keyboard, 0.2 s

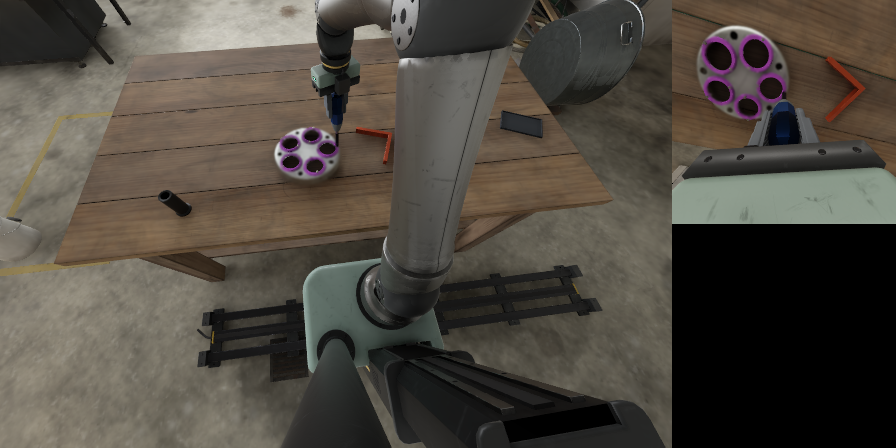R 1 449 550, 1 100 0, 89 -1 46, 33. Base. Camera 631, 0 91 40, 100 0 0

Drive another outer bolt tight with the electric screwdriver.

> a1 f1 x10
